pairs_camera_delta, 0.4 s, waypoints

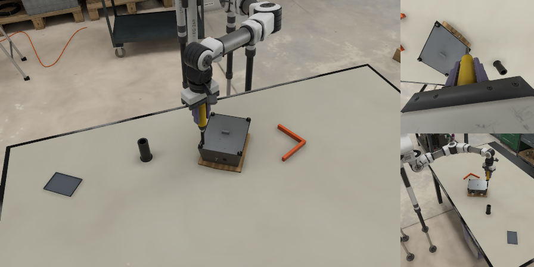R 5 -53 1039, 5 70 71, -80 46 -40, 30. Base. Camera 954, -4 -70 -72

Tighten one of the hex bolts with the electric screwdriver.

position x=-9 y=-8 z=+11 grip=-10 | base forward=+0 left=+0 turn_left=+0.0
